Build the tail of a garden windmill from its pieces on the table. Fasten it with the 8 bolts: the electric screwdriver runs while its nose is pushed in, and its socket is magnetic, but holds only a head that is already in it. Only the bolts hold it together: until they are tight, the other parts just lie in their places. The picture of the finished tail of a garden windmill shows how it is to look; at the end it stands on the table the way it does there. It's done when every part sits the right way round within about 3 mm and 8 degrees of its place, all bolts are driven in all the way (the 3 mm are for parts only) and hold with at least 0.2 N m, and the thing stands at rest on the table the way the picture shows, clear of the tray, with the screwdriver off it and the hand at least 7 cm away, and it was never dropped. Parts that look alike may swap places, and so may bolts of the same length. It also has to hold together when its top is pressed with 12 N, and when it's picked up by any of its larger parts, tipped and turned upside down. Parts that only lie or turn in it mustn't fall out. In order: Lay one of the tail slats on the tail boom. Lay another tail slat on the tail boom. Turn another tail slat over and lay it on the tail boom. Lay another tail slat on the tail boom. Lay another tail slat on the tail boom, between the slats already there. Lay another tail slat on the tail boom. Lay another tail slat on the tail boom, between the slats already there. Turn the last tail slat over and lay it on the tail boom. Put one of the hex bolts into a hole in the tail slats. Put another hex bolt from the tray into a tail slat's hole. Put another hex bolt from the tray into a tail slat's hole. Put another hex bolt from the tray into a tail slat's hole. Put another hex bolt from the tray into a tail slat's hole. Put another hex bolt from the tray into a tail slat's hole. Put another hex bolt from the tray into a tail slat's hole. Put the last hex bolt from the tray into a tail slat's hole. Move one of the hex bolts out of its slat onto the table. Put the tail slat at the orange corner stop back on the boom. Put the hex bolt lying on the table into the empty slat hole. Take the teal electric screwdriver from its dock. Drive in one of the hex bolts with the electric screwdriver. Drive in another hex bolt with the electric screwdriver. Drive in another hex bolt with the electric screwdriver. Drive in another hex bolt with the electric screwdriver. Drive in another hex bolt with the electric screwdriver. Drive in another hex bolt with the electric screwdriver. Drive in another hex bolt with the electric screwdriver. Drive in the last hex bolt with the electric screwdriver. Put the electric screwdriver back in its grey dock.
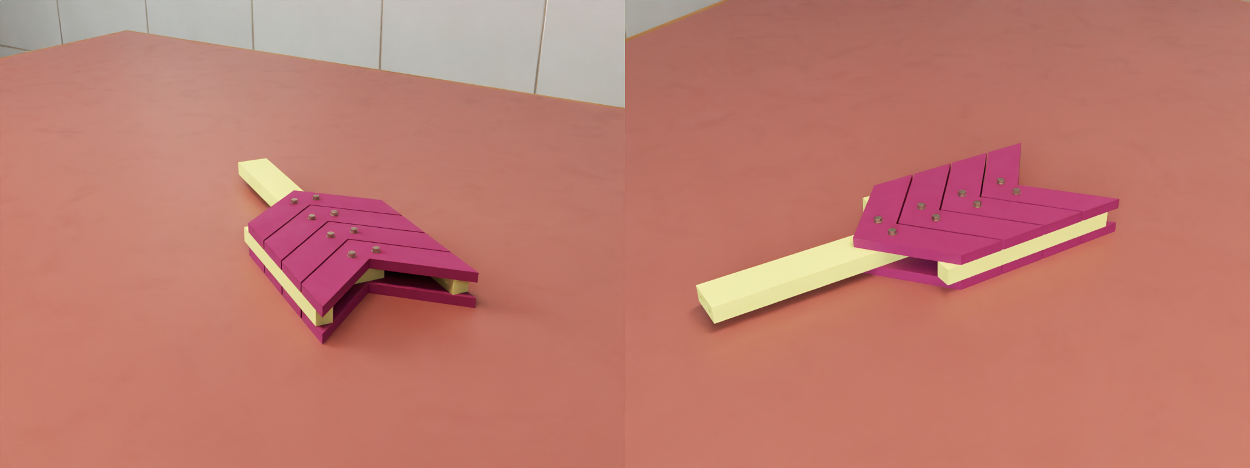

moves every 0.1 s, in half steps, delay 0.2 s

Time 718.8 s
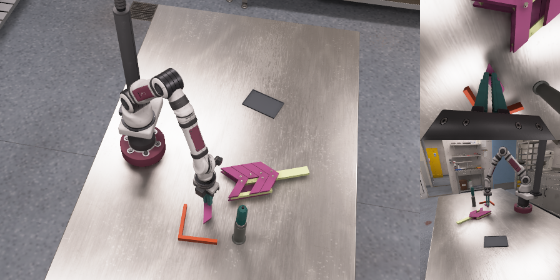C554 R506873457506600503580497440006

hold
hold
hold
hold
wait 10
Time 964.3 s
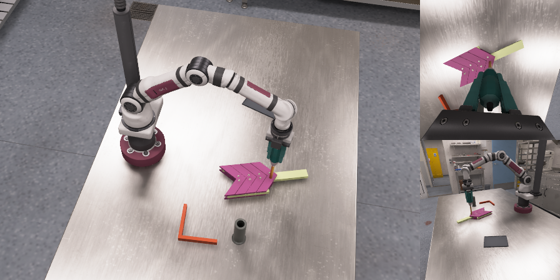C554 R563842482500600498592500461030

hold
hold
hold
hold
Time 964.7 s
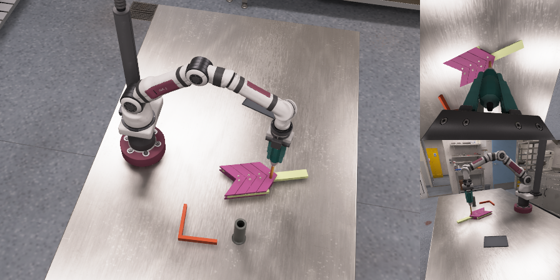C554 R563842482500600498592500461030

hold
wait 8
R500504500
R499502498502500499500
R496500495503500498500
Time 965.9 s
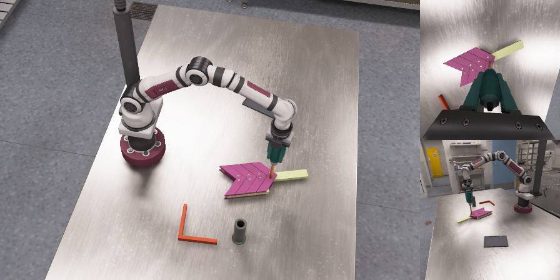C554 R563842482500600498592500461030

R495500491505500493500
R492502486510500490500
R490502485512500490500
R488502484511502488500
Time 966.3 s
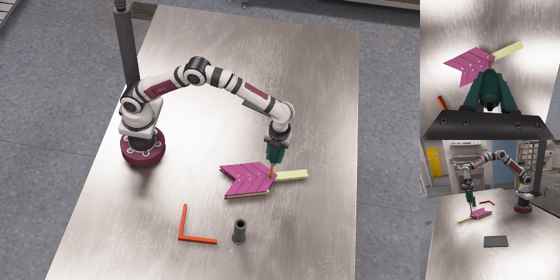C554 R562842480503600502592498462030

R486502486513502487500
R486504483513500487500
R488504482514500489500
R489506483514500489500
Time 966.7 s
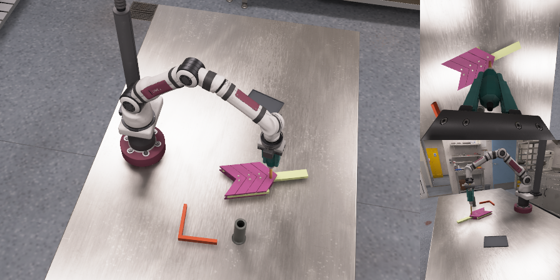C554 R559842477513598513592494461030

R489504486512500490500
R491500489507500492500
R494496492505502496500
R498490497
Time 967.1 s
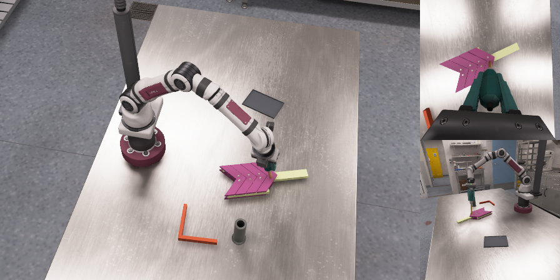C554 R556843474521595524591490460030

R502484503497500502500
R503482507491500507500
R503482510488500510500
R500484513486500511500
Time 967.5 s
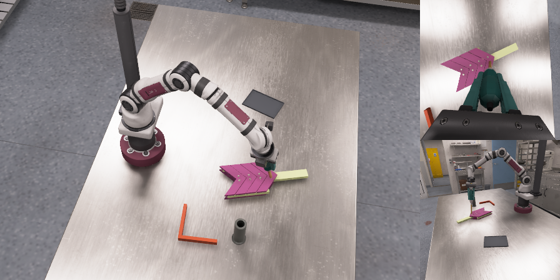C554 R556841474520595523591490460030

R496490514486500511500
R490494513486500514500
R488494514486500514500
R491496515484500512500
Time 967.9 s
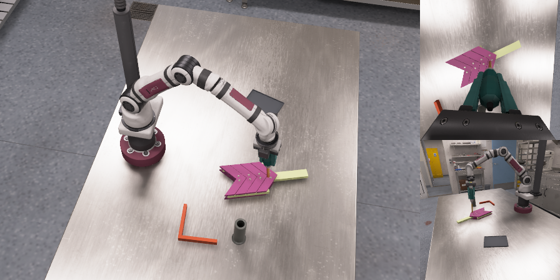C554 R556839476512598513592494461030

R493500513486500511500
R493502511490500510500
R495502507495500507500
R498500504497498502500
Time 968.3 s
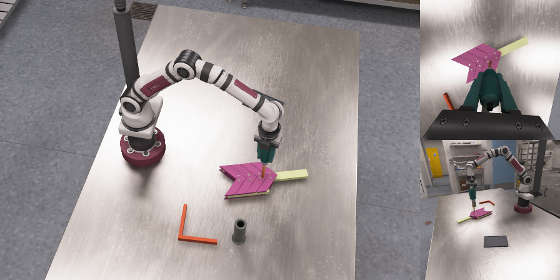C554 R554838479503600502592498461030

R498498501
hold
hold
hold
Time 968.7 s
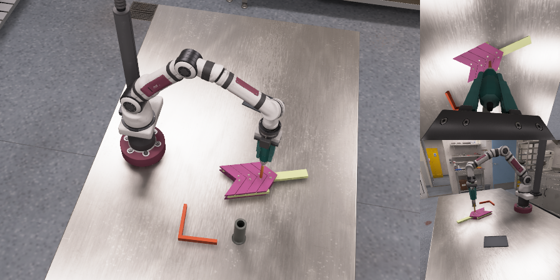C554 R553839480501600499592499462030

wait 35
R498500501
R498502501
R498504501
R497506500
R499506498
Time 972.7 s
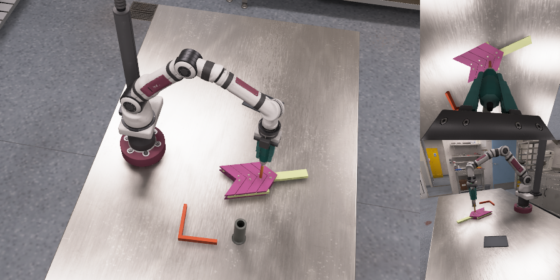C554 R553839480501600500592499462030

R500504500
R500506500
R500508500
R502510499
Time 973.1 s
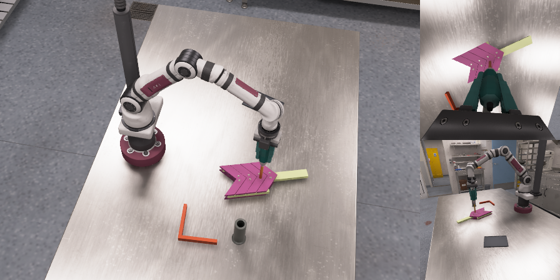C554 R553840480501600500592499462030

R503510500
hold
R500508500
R500508500
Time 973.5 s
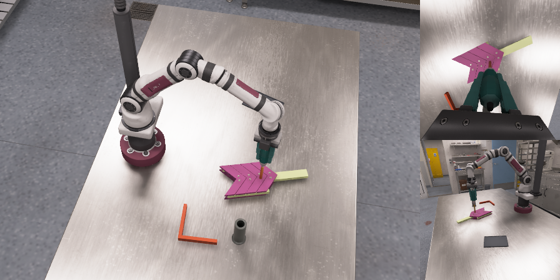C554 R553841480500600500592500462030

hold
R499508498
hold
R500506500
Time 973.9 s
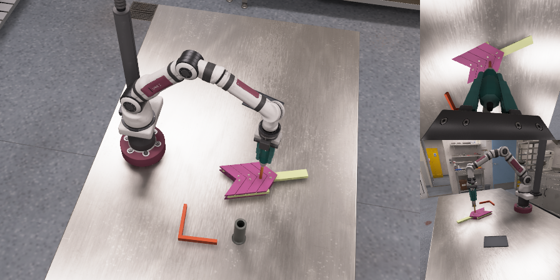C554 R553841480500600500592500462030

hold
R498506501
hold
R500506500
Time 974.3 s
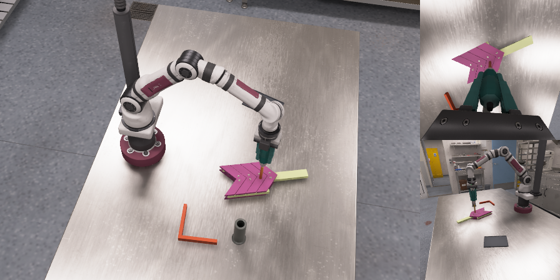C554 R553841480500600500592500462030

hold
R500508500
hold
R500508500
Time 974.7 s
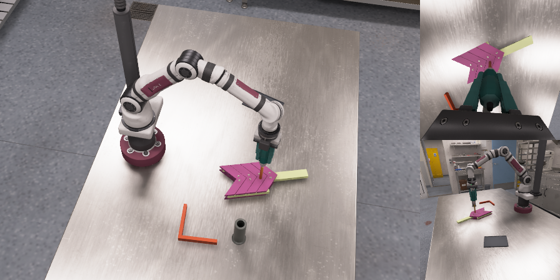C554 R553841480501600500592499462030

hold
hold
hold
hold
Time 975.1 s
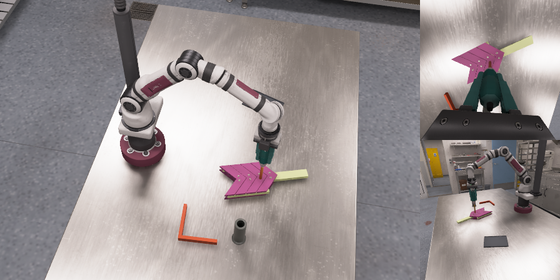C554 R553842480501600500592499462030

hold
R500508500
hold
hold
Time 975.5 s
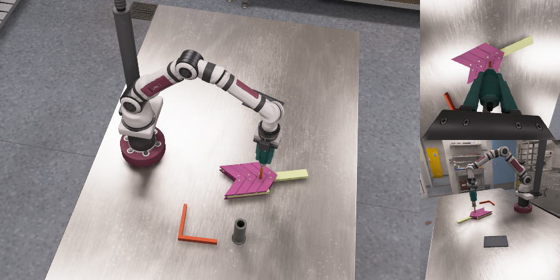C554 R553842480501600500592499462030

hold
hold
hold
hold
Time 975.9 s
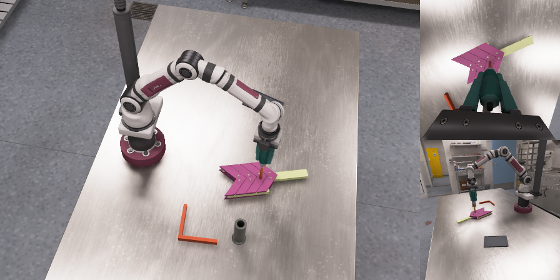C554 R553842480501600500592499462030

hold
hold
hold
hold
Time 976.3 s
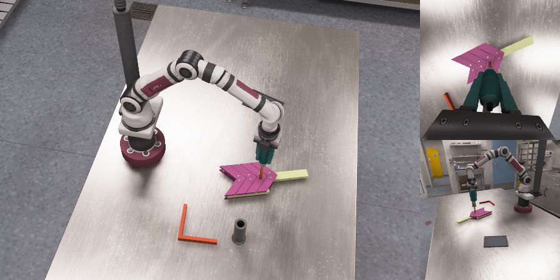C554 R553842480501600500592499462030

R500508500
hold
hold
hold
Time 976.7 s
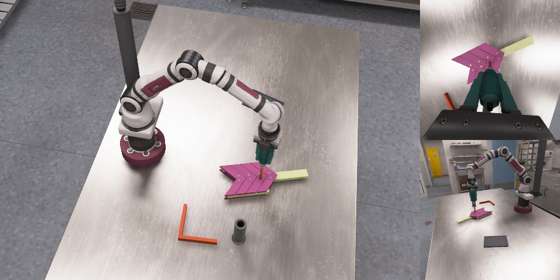C554 R553842480501600500592499462030

R500508500
hold
hold
hold
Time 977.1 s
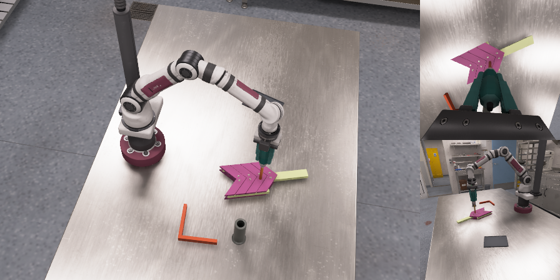C554 R553842480500600500592499462030

hold
hold
hold
hold
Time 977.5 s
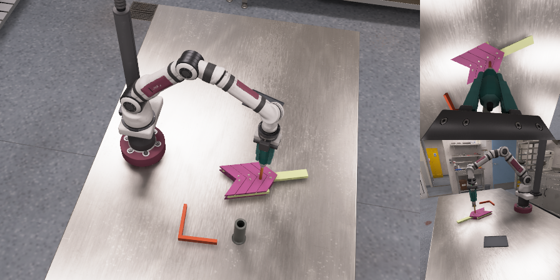C554 R553842480500600500592499462030

hold
hold
hold
hold
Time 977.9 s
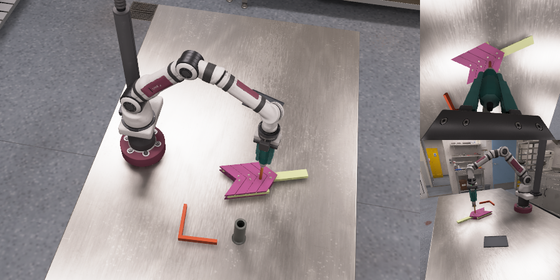C554 R553842480500600500592499462030

hold
hold
hold
hold
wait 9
